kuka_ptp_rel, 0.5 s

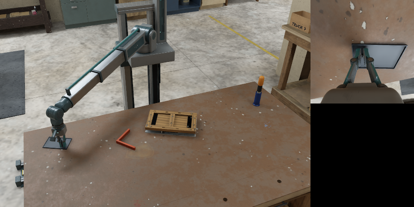R joints 47 83 248 248 0 -83 154, 694 -694 19, 0 0 -100, -36 -93 0, 6. Torso joints 640. Base. Camera 2134 -567 1209, -79 25 -56, 31 95 -2

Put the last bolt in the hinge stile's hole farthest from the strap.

PTP_REL {A1 -0.14, A2 0.62, A3 -43.7, A4 -43.7, A5 10.81, A6 4.09, A7 -9.87}
GRIP(5.7)
